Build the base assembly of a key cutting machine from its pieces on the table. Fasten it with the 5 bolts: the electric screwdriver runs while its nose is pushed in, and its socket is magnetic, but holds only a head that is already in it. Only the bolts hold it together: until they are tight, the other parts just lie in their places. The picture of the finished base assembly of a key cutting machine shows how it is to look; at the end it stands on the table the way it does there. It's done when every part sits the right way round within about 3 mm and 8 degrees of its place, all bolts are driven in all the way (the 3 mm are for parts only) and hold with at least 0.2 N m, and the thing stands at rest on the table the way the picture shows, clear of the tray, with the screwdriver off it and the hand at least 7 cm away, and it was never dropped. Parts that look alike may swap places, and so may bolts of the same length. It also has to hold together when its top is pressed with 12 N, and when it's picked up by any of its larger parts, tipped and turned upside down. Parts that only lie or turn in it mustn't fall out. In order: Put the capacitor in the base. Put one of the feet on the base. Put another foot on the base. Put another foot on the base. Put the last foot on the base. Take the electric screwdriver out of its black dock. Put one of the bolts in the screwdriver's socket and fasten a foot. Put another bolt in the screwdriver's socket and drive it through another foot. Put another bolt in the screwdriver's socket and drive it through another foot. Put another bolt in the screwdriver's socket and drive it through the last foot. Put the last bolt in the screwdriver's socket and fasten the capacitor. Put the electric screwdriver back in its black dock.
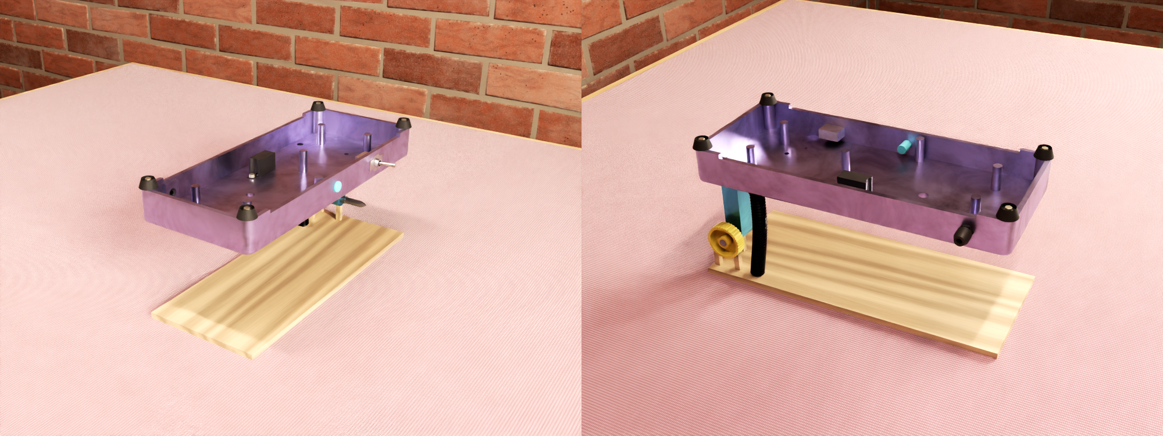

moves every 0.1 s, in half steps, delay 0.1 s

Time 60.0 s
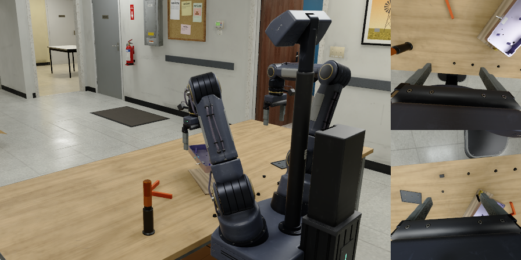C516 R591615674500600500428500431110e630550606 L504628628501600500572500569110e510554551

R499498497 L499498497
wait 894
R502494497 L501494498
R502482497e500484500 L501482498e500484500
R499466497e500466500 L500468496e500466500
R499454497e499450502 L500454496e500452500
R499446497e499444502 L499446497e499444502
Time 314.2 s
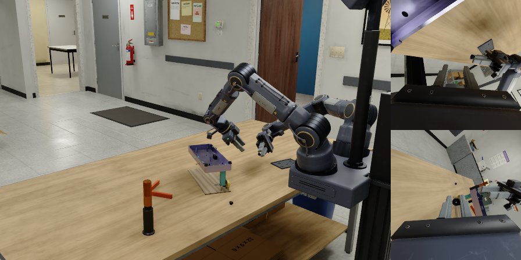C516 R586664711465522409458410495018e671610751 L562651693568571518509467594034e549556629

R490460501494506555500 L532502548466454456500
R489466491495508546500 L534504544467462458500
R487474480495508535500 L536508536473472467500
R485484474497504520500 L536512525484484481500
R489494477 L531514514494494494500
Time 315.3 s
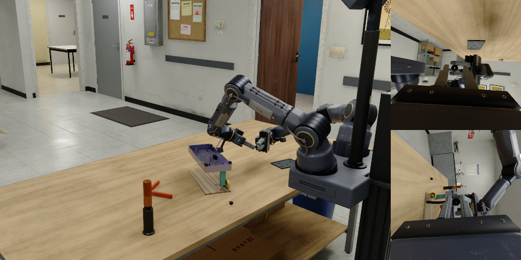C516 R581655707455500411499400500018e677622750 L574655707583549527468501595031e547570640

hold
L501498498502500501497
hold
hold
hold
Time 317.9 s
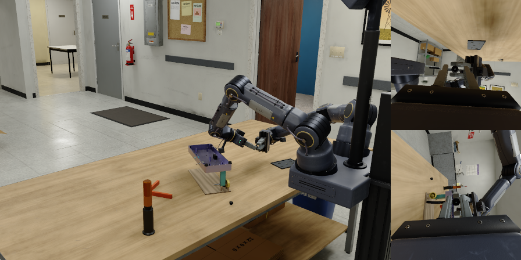C516 R581655707455500411499400500018e677622750 L575656707583549527468501595034e547570640

L512504500
L509504501
hold
hold
L501498498500500500497
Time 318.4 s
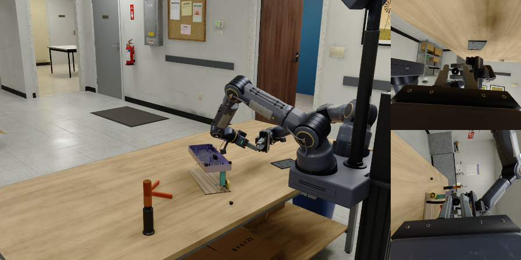C516 R581655707455500411499400500018e677622750 L577657708583549527468501595031e547570641

hold
L501498498500500500497
hold
L501498498502500501497
hold
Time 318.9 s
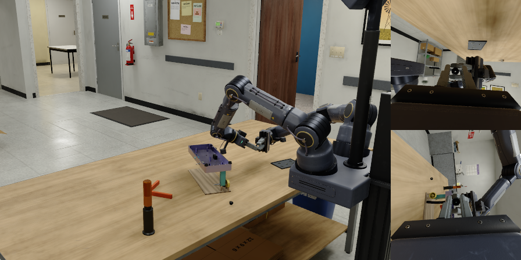C516 R581655707455500411499400500018e677622750 L577657708583549527468501595022e547570641

L501498498500500500497
hold
L501500498500500500497
hold
R502498497 L501500498500498500497
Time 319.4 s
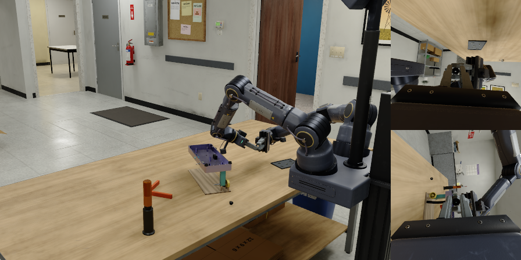C516 R581655707455500411499400500018e677622750 L577657708583549527468501595016e547570641

hold
L499498497500500500500
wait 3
L501500498500500500497
hold
hold
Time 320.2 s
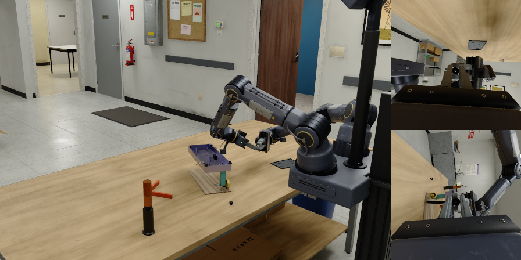C516 R581655707455500411499400500018e677622750 L577657707583549527468501595015e547570641

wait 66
R501498498500500500511
hold
hold
hold
hold
hold
R504500505 L497494498
R513500517501500498500 L487490494
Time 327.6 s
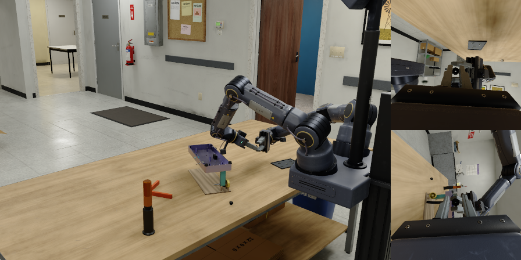C516 R581655707455500411499400500029e677622750 L577657707583549527468501595015e547570641

R521504508505500489500 L475486494502500504500
R524510468509500470500 L464482497507500511500
R526514431515502457500 L453482504514504523500
R524518411517504449500 L441484513521506534500
R515520411517508449500 L436488520523508542500
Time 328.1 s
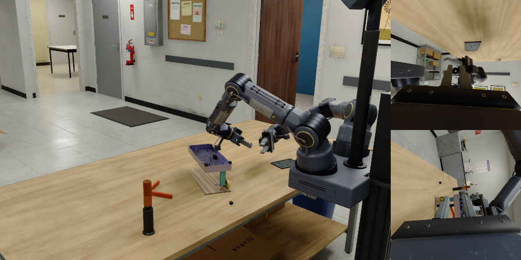C516 R586657702456515411479402494029e681612752 L569653707578555529469493595015e547567638

R500522413516510451500 L431488524524510545500
R482522414517512454500 L429488524521512546500
R468522415516512458500 L423490526520514548500
R463520419516512463500 L424494524517514548500
R460522419516514463500 L424496524515514549500
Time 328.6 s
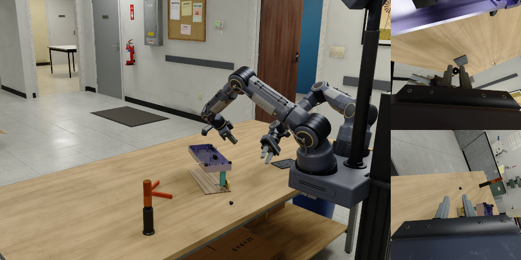C516 R584664678462546420438423485029e665591749 L550651714554576536489464592015e551560637

R459522418517516466504 L426498525513516548500
R461520422517518468500 L427502523509518546500
R460520419518518467500 L426500525508518547500
R460520419517520468497 L424500524506518548500
R460520419517520468500 L423500523503518549500
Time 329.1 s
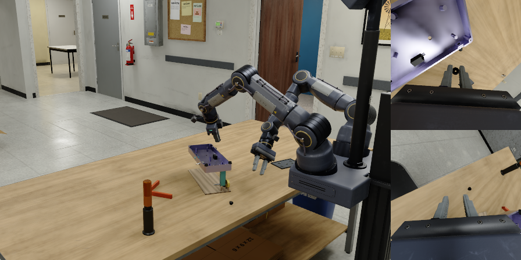C516 R573670656470569434414450487033e634575729 L529651721523589540522456587015e554559641

R461520422518522471500 L425500522500518549500
R456520426521524470500 L426498525497520550500
R452524437524528468500e444478320 L427498523496520549500
R440528456526532465500 L428500521493520550500
R428534484531538465500 L431500521491520549500
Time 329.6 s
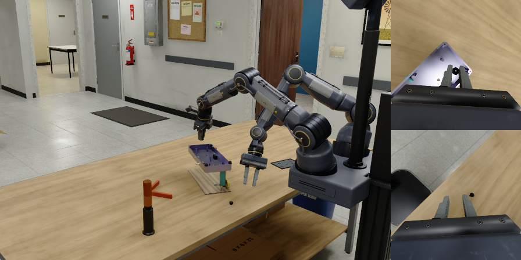C516 R560677636481586453402479501030e613564686 L508651727488592538554474580015e557562648

R430536504531538469500 L442506518491516541500
R446542511525530478500 L462520512492508528500
R465546511517520487500 L481530507495504516500
R487542506 L494528501
R499528502 L501518498
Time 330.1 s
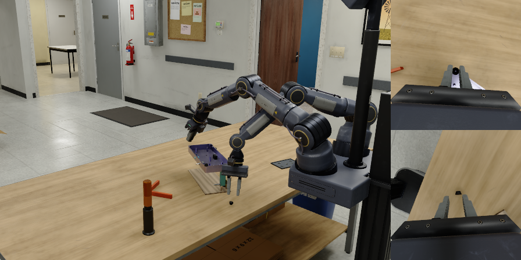C516 R544688636495597478404501527030e606579654 L494655732465587535568499573015e560570656

R502512501 L504508498
hold
R503500499 L503498499
hold
hold
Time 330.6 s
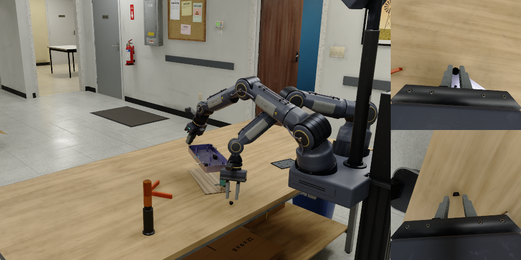C516 R543692636494598479404501528030e605583654 L494658731464587535568499573015e560572657

hold
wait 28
L503502499
L504508498
L504510498
L504508498
